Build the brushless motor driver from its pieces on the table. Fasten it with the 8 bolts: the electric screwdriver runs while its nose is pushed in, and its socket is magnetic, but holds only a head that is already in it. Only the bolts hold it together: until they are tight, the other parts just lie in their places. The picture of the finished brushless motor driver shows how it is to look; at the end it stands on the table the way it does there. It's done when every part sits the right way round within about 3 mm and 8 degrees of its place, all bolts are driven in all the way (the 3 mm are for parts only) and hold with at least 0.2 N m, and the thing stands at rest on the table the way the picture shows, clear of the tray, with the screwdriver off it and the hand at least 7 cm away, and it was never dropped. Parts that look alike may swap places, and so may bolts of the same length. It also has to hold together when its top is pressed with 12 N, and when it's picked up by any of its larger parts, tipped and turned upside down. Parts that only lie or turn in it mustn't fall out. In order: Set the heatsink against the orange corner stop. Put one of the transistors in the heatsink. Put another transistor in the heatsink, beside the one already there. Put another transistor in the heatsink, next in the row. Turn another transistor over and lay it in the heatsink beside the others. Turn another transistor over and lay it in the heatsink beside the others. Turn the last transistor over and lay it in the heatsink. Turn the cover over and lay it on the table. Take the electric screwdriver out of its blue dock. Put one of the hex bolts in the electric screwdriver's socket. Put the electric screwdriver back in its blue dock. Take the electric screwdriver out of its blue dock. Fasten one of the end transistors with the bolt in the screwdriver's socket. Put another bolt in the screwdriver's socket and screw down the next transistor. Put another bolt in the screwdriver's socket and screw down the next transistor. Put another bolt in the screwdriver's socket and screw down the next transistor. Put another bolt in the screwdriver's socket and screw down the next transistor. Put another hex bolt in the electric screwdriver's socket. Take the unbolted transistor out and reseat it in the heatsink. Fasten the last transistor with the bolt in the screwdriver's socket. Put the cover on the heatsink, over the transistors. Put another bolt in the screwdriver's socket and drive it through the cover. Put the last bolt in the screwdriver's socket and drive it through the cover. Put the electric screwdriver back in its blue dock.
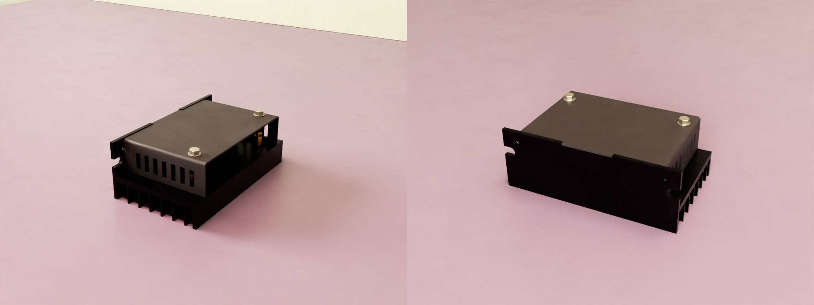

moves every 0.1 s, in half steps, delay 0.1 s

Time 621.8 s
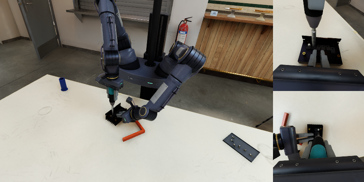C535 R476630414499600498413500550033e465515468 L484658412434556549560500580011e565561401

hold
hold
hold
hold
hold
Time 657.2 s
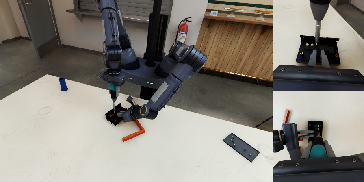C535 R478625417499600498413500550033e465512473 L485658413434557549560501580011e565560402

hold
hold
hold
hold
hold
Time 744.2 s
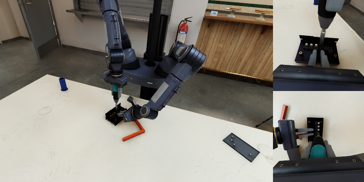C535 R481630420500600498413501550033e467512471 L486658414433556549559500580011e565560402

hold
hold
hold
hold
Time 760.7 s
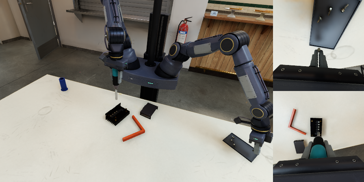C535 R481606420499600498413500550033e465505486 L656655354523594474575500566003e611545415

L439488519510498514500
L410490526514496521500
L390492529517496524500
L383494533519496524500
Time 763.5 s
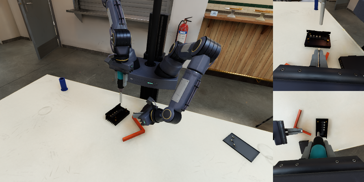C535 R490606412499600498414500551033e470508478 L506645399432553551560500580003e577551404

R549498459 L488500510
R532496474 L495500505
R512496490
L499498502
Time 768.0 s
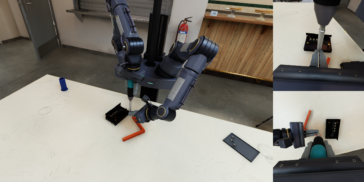C535 R501611403499600498415500552033e478513468 L502645402432553551560500580003e575551404

hold
R501500502
hold
hold
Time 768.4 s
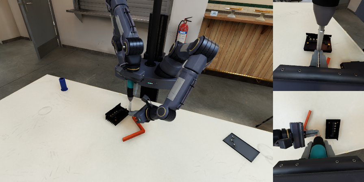C535 R501611403499600498415500552033e478513468 L502645402432553551560500580003e575551404

R499500502 L501496502
hold
hold
hold
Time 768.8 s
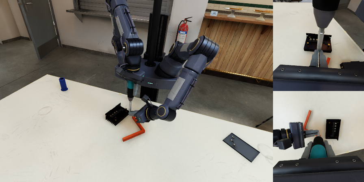C535 R501612403499600498415501552033e478513468 L502645402432553550560500580003e575551404

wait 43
L499500502500500500515
L499500502500500500508
hold
hold
hold
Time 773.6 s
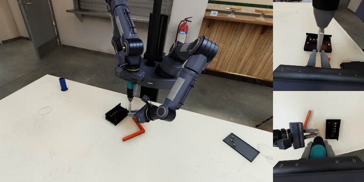C535 R501612403499600498415500552033e478513468 L502645402432553551560500580018e575551404

hold
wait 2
R499494504
R498490507
R486488518
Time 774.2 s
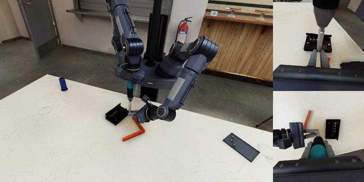C535 R501611403499600498415500552033e478513468 L502645402432553551560500580011e575551404

R472486539
R452492559500498500500 L496498507
R436500576 L488498516498500499500
R432514575502498499500 L472496527497500497500
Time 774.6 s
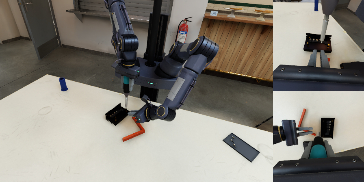C535 R494610412499600498414500551033e474509474 L501645403432553551560500580011e575551404

R440528567500498500500 L456494537496500495500
R457542547 L450500543496500495500
R480554524500498500500 L452512543496500495500
R494552508 L462528534497500497500
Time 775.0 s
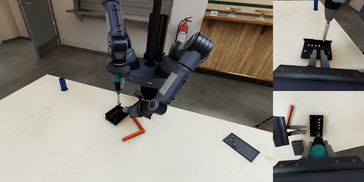C535 R483617423499600497414501550033e467506482 L492645410434556549560500580011e570548406

R501538502 L475542524
R501520502 L486548516
R501506502 L491544513
L494534508
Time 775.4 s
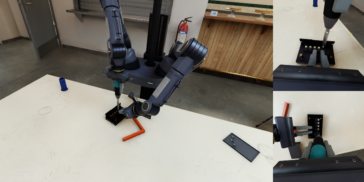C535 R483625424499600498413501550033e468509476 L487654414434557549560500580011e565554404

L497522503
L500512500
L501506502
L501502502
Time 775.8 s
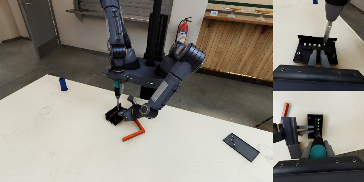C535 R483625424499600498413501550033e468509476 L486658415434557549560500580011e564558402

hold
hold
hold
hold
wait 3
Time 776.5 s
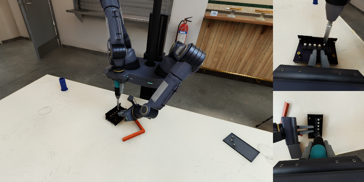C535 R483625424499600498413501550033e468509476 L486658415434557549560500580011e564559402

hold
hold
hold
hold
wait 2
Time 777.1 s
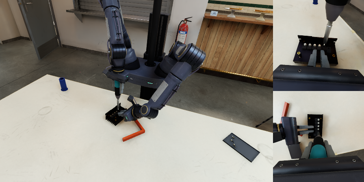C535 R483625424499600498413501550033e468509476 L486658415434557549560500580011e564559402

hold
hold
hold
hold
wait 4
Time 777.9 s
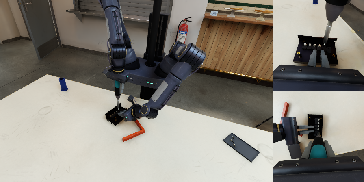C535 R483625424499600498413501550033e468509476 L486658415434557549560500580011e564559402

hold
hold
R501498502
R501500502
R501502502
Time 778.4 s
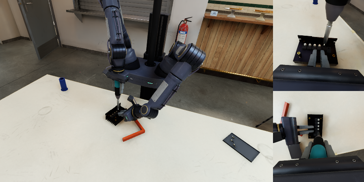C535 R483625424499600498413501550033e468509476 L486658415434557549560500580011e564559402

R501502502
R501502502
hold
hold
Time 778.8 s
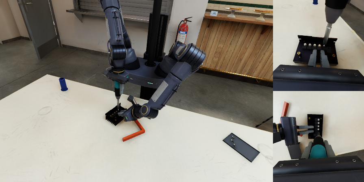C535 R483626424499600498413501550033e468509475 L486658415434557549560500580011e564559402

R501498502
hold
hold
R501500502
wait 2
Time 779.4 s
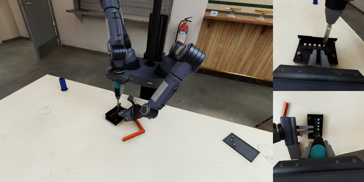C535 R483627424499600498413501550033e468510475 L486658415434557549560500580011e564559402

R501498502
hold
R501500502
hold
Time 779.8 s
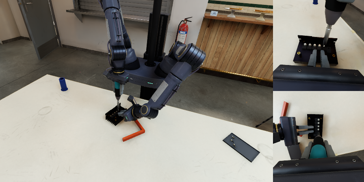C535 R483627424499600498413501550033e468510475 L486658415434557549560500580011e564559402

hold
hold
R503498503
hold
R501498502
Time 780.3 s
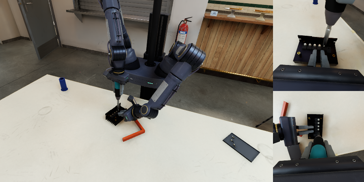C535 R483627424499600498413501550033e468510475 L486658415434557549560500580011e564559402

R499498502
R501500502
hold
R502502499
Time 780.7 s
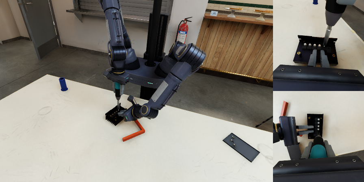C535 R483628424499600498413501550033e468510474 L486658415434557549560500580011e564559402

hold
hold
hold
hold
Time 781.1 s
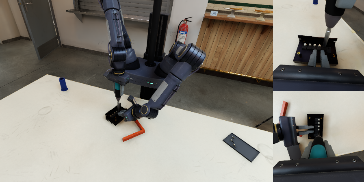C535 R484629424499600498413500550033e468510474 L486658415434557549560500580011e564559402

hold
hold
hold
hold
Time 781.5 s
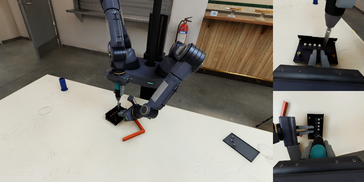C535 R484628424499600498413501550033e468510474 L486658415434557549560500580011e564559402

hold
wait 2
L501504502
R499498504
hold
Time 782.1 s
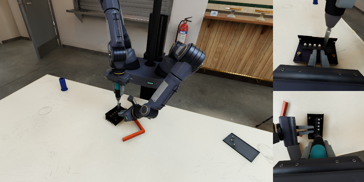C535 R484628424499600498413501550033e468510474 L486658415434557549560500580011e564559402

L501506502
R501498502
R501500502
hold
hold
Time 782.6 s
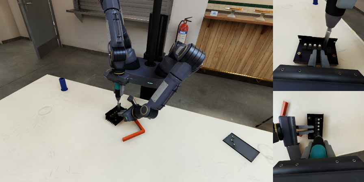C535 R483629424499600497413501550033e468510474 L486658415434557549560500580011e564559402

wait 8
L501508502
R501500502
R499502502
R499504502
R499508502
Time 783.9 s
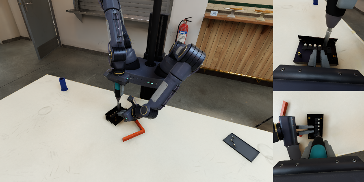C535 R483629424499600497413501550033e468510474 L486658415434557549560500580011e564559402

R501508502
R501508502
R499508502
R499508502
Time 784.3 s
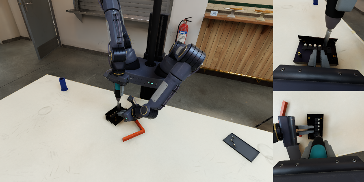C535 R483630424499600497413501550033e469511473 L486658415434557549560500580011e564559402

hold
hold
hold
hold
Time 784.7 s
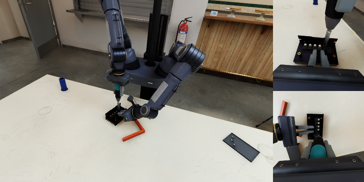C535 R483630424500600497413501550033e468511473 L486658415434557549560500580011e564559402

hold
hold
hold
hold
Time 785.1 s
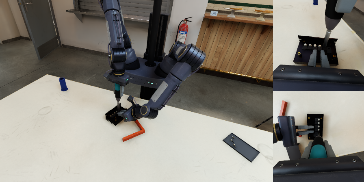C535 R483630424499600497413501550033e468511473 L486658415434556549560500580011e564559402

hold
hold
hold
R499498502
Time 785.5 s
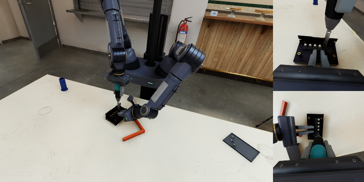C535 R483630424499600497413501550033e468511473 L486658415434556549560500580011e564559402

R501494502
R501494502
hold
hold
